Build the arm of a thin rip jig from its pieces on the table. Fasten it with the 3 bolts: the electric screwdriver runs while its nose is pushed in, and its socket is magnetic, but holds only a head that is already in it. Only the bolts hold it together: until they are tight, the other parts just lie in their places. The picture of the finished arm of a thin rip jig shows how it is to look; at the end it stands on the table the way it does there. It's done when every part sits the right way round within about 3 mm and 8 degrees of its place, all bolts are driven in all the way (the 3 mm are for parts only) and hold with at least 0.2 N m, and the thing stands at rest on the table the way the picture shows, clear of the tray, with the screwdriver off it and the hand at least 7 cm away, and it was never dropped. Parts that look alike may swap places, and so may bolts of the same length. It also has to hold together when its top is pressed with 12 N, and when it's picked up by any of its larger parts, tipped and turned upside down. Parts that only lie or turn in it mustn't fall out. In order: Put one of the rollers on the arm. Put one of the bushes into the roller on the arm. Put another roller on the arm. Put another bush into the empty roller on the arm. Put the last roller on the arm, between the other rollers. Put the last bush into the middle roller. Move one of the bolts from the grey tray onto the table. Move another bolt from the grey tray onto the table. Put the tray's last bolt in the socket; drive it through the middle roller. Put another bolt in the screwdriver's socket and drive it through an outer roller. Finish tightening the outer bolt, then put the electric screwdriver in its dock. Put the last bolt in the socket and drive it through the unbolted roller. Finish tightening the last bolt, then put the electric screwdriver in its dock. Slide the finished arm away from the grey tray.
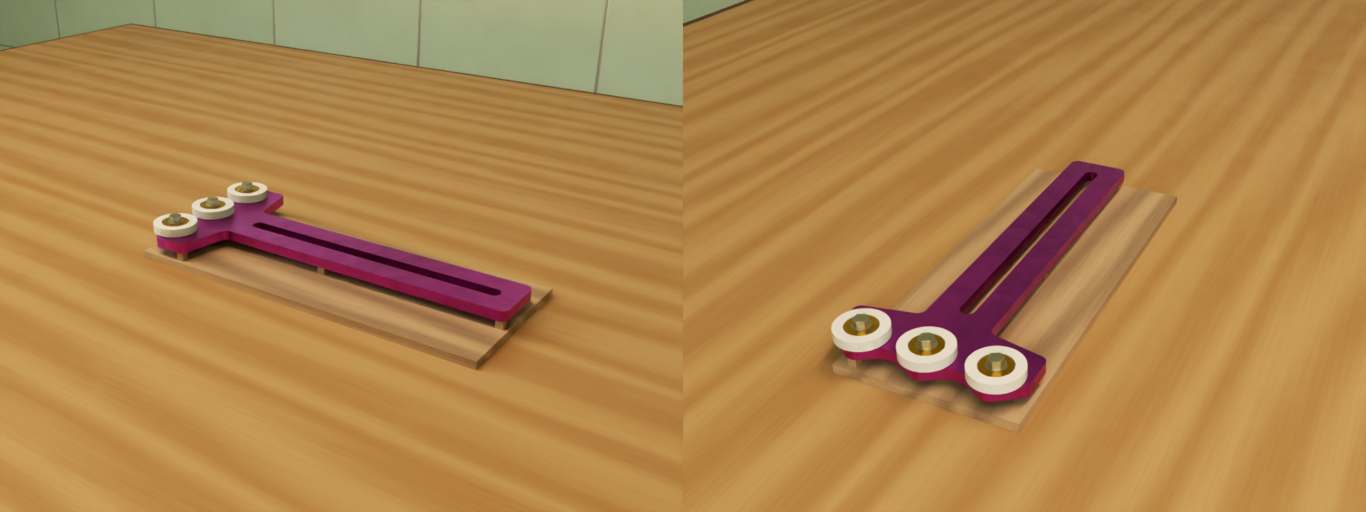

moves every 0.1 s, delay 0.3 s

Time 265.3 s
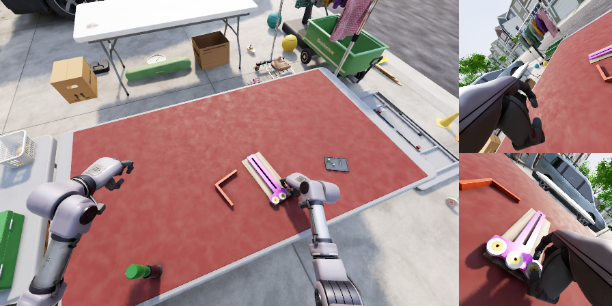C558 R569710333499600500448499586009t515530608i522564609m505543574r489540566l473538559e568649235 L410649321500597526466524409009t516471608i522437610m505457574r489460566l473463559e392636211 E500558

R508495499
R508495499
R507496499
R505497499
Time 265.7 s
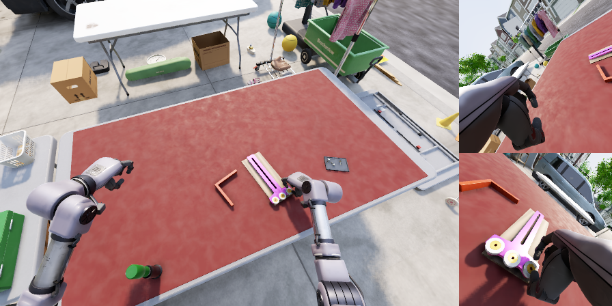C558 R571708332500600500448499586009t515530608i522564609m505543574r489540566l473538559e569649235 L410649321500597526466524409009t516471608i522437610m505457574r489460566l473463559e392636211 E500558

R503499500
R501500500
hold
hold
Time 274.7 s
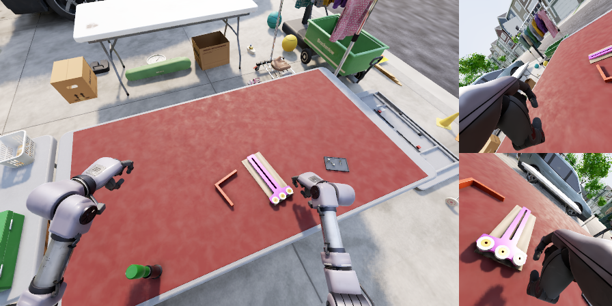C558 R579701329499600500465499594008t515531608i522564609m505543574r489540566l473538559e574650229 L410649321500597526466524409009t516471608i522437610m505457574r489460566l473463559e392636211 E500558

R520500489500518500500t501508497i500493497m500500497r500500497l500500498
R520500489499518499500t499492503i500504504m500500503r500500503l500500503
R520500489500519499500
R520499489500519500500m500500503r500500503
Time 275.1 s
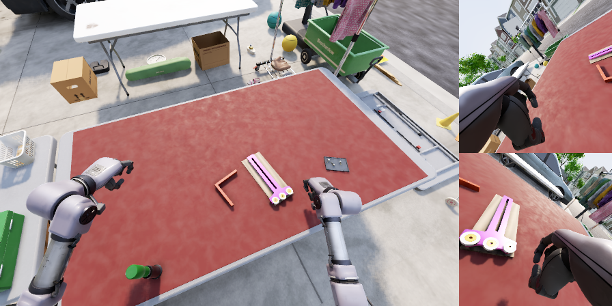C558 R588700325499600501491499600000t517541604i522555605m505544571r489540563l473538557e577651222 L410649321500597526466524409009t516471608i522437610m505457574r489460566l473463559e392636211 E500558

R520500489500519500500i500502501
R520499490500518500500t500499501
R520500489500518499500
R520500489500519499500
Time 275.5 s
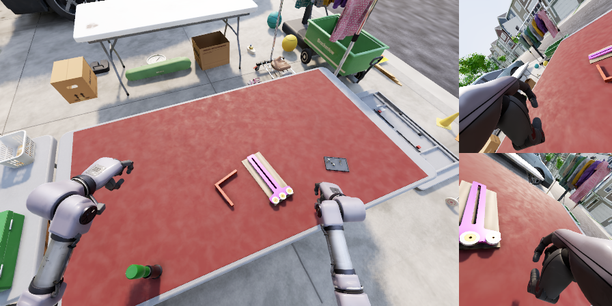C558 R597700320499600500520500598005t516532608i522560609m505543574r489540566l473538560e579651216 L410649321500597526466524409009t516471608i522437610m505457574r489460566l473463559e392636211 E500558

R520500489500519500500
R521499489500518500500
R521499490499518500500
R520500489499519500500
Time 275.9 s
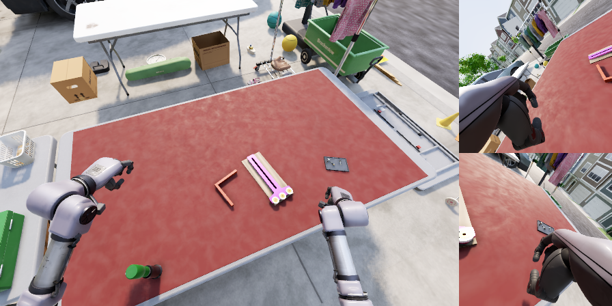C558 R606700315499600501547500588006t515531609i522561610m505543574r489540566l473538560e581651213 L410649321500597526466524409009t516471608i522437610m505457574r489460566l473463559e392636212 E500558

R519500490500519499500
R520500489500518499500
R521499489500518500500
R521500489500518500500
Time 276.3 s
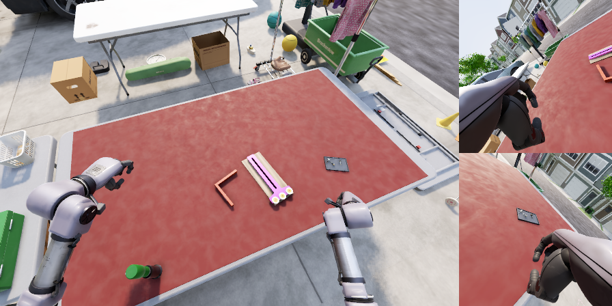C558 R615700310499600500570501571006t515531609i522561610m505543574r489540566l473538560e584650211 L410649321500597526466524409009t516471608i522437610m505457574r489460566l473463559e392636211 E500558

R520500489499519500500
R520499489499519499500
R520499490500519499500
R520500489500518500500
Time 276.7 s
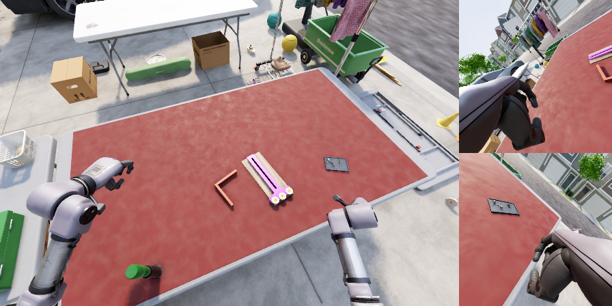C558 R624700305499600501587501549006t515531609i522561610m505543574r489540566l473538560e587649212 L410649321500597526466524409009t516471608i522437610m505457574r489460566l473463559e392636211 E500558

R521500489499518500500
R521499489499518500500
R520499490500519500500
R520499489500519500500
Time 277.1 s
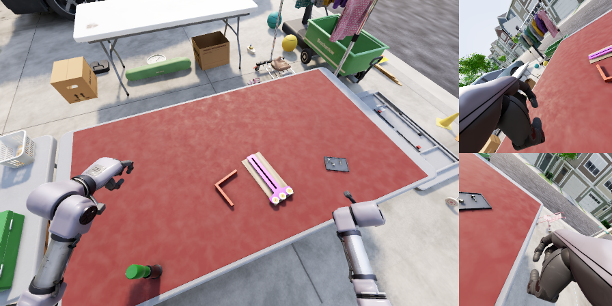C558 R633699300499600501597501522006t515531609i522561610m505543574r489540566l473538560e590648214 L410649321500597526466524409009t516471608i522437610m505457574r489460566l473463559e392636211 E500558

R519499489500518500500
R519499490499517499500
R517500491499516499500
R515500492500514500500
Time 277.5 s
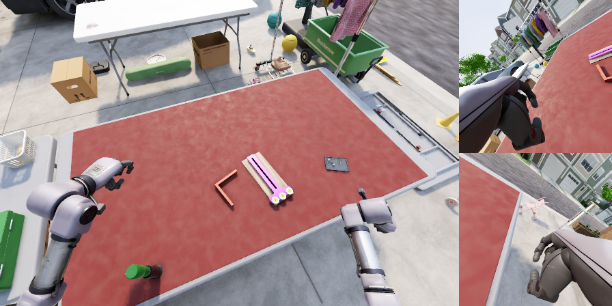C558 R642699296499600501600501494006t515531609i522561610m505543574r489540566l473538560e594645217 L410649321500597526466524409009t516471608i522437610m505457574r489460566l473463559e392636211 E500558

R512499493500511500500
R510499495500508500500
R506500497500505500500
R504500498499503500500
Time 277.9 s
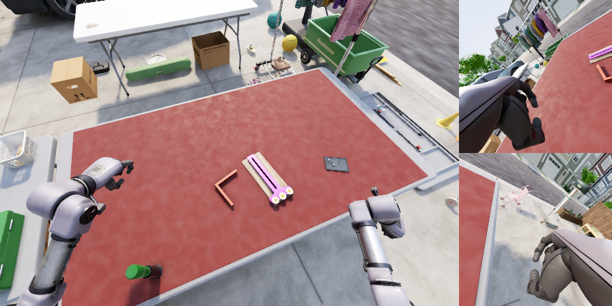C558 R649699292500600501596501471006t515531609i522561610m505543574r489540566l473538560e597643221 L410649321500597526466524409009t516471608i522437610m505457574r489460566l473463559e392636211 E500558

R502500499499502500500
hold
hold
hold
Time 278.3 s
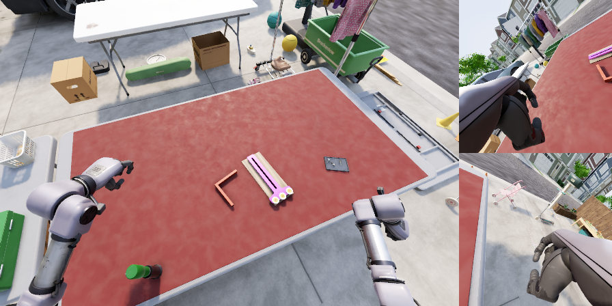C558 R652699291499600500593501464006t515531609i522561610m505543574r489540566l473538560e599642223 L410649321500597526466524409009t516471608i522437610m505457574r489460566l473463559e392636211 E500558

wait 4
B503500500
B511501500
B522503500
B534504500
B544505500
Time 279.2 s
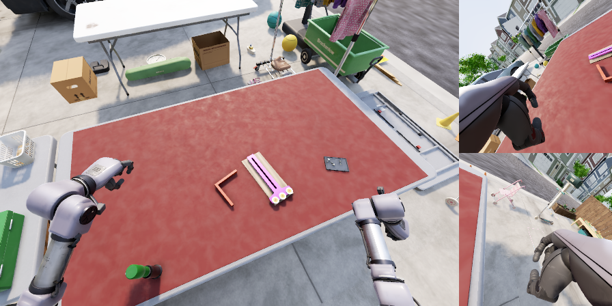C558 R652699291499600500593501464006t515531609i522561610m505543574r489540566l473538560e599642223 L410649321500597526466524409009t516471608i522437610m505457574r489460566l473463559e392636212 E500558

B552506500
B557507500
B562507500
B563507499
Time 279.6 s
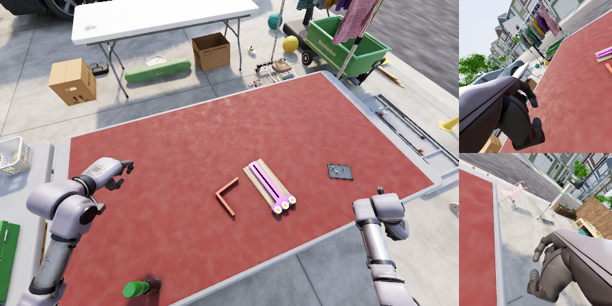C558 R648697287499600500593501462006t515531609i522561610m505543574r489540566l473538560e594640221 L407648323500597526464524410009t516471608i522437610m505457574r489460566l473463559e387635214 E500558

B563507499
B560507500
B557507500
B549506500
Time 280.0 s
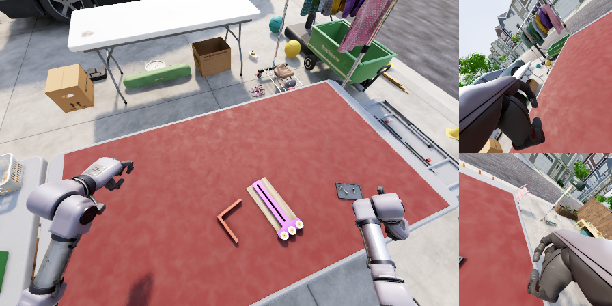C558 R653699291499600500593501464006t515531609i522561610m505543574r489540566l473538560e600642223 L411649321500597526466524409009t516471608i522437610m505457574r489460566l473463559e393637211 E500558

R500501496500500500500 B542505500
R500500499 B532504500
B520502500
B509501500
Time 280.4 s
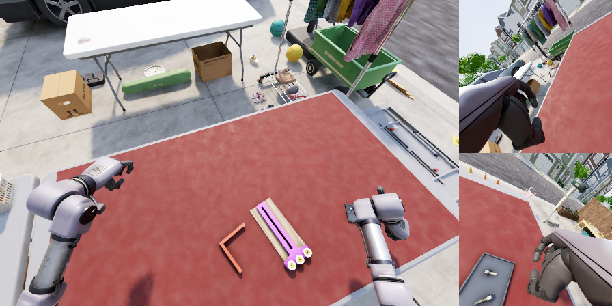C558 R652701290499600500593501464006t515531609i522561610m505543574r489540566l473538560e598644222 L410652320500597526466524409009t516471608i522437610m505457574r489460566l473463559e392639210 E500558

hold
hold
hold
hold
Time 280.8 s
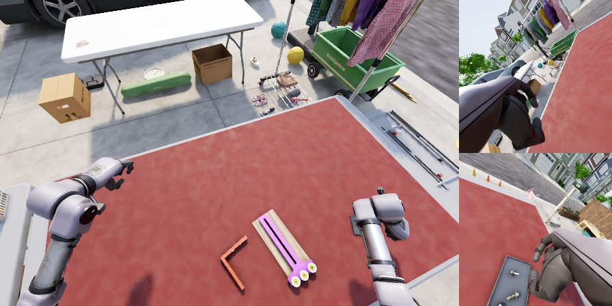C558 R651700287499600500593501463006t515531609i522561610m505543574r489540566l473538560e597643219 L410651319500597526465524409009t516471608i522437610m505457574r489460566l473463559e391638209 E500558

hold
hold
hold
hold
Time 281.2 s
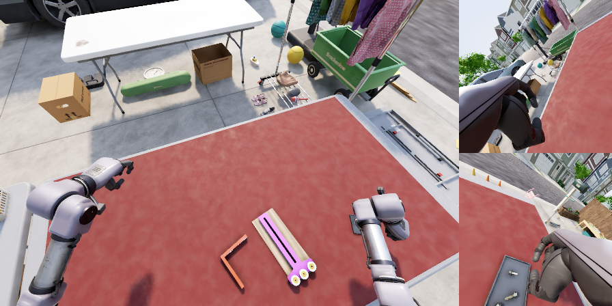C558 R651700287499600500593501463006t515531609i522561610m505543574r489540566l473538560e597643219 L410651319500597526465524409009t516471608i522437610m505457574r489460566l473463559e390638209 E500558

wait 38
R500504501
R501509503500499500500
R501516505500498500500
R501522507500498500500
R501524506500498500500
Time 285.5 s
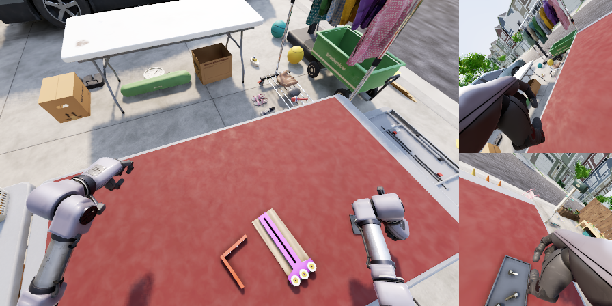C558 R651701287499600500593501463006t515531609i522561610m505543574r489540566l473538560e597643219 L410651319500597526465524409009t516471608i522437610m505457574r489460566l473463559e390638209 E500558

R502522506500498499500
R501517503
R500512501
R500506500
